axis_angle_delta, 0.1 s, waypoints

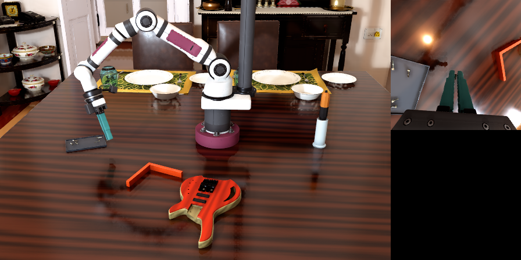R 128 -389 826, 20 31 -93, 74 57 35, 6. Camera 1430 4 1467, -90 -6 -42, -6 100 -1

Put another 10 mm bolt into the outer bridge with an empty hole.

position: 0.9 2.2 0.0; rotation: 0.69 -0.17 -0.71 6.2; gripper: 0.3
